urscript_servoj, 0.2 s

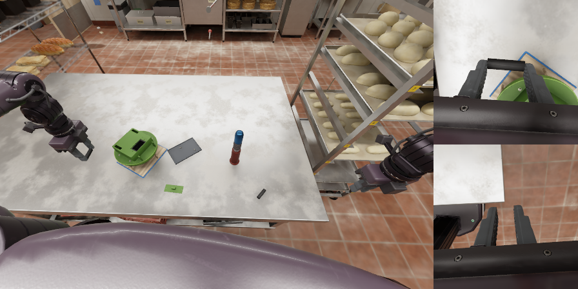R joints 122 84 -127 114 -84 1 -71, 378 -400 194, 0 0 -100, 18 -98 0, 20. L joints 96 88 -105 84 -84 0 7, 366 570 160, -7 2 -100, 98 20 -6, 47. Torso joints 750. Base. Head 10 55. Camera 125 14 691, 56 10 -82, 17 -98 0
servoj([2.1312, 1.4578, -2.2146, 1.9925, -1.4660, 0.0158, -1.2309]) # right
rq_move(208) # right
servoj([1.6799, 1.5294, -1.8394, 1.4602, -1.4686, -0.0027, 0.1265]) # left
rq_move(145) # left
set_torso([0.750])
set_base([0.000, 0.000, 0.0000])
set_head([0.1742, 0.9591])

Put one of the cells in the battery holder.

servoj([2.0696, 1.4581, -2.1683, 1.9858, -1.4553, 0.0053, -1.2350]) # right
servoj([1.7296, 1.4347, -1.9084, 1.5036, -1.4669, 0.0118, 0.1257]) # left
rq_move(168) # left
set_torso([0.756])
set_base([0.000, 0.000, 0.0003])
set_head([0.1719, 0.9589])
